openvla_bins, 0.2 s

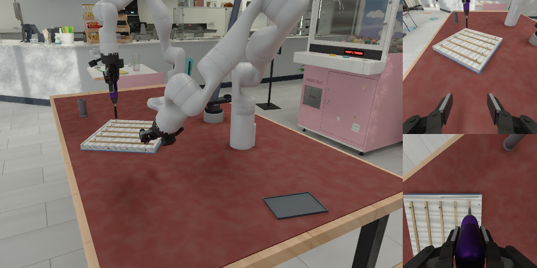R -395 -215 1350, 0 93 37, 10 -37 92, 35. L -146 14 981, -36 35 86, 88 -17 44, 60. Camera 489, 0 -93 -36

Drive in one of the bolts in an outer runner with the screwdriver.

127 131 129 128 128 128 1 128 128 128 128 128 128 180
